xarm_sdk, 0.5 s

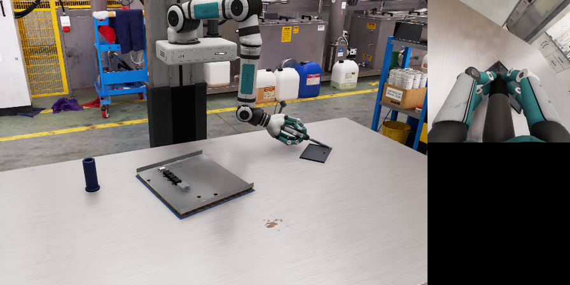R 522 346 52, 49 79 -36, 76 -59 -26, 21, tips 0 -21 146, 20 -4 145, 11 14 145, -9 14 145, -17 -6 146. Base. Camera 1704 -527 650, -85 35 -40, 38 93 0
arm.set_servo_cartesian([522.3, 345.8, 52.1, -143.8, -63.6, 19.1])
arm.set_gripper_position(113)
arm.move_thumb(0.0, -20.9, 145.8)
arm.move_index(20.0, -4.2, 145.2)
arm.move_middle(11.3, 13.7, 145.5)
arm.move_ring(-8.8, 14.3, 144.8)
arm.move_little(-17.5, -5.7, 145.6)
base.move(0.0, 0.0, 0.0)

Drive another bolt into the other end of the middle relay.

arm.set_servo_cartesian([523.6, 348.5, 52.4, -210.1, -64.2, 92.5])
arm.set_gripper_position(109)
arm.move_thumb(3.0, 12.2, 121.7)
arm.move_index(-21.2, -7.1, 117.2)
arm.move_middle(-12.7, -19.3, 110.4)
arm.move_ring(11.4, -15.6, 113.8)
arm.move_little(24.5, 6.5, 103.7)
base.move(0.0, -0.1, 0.0)
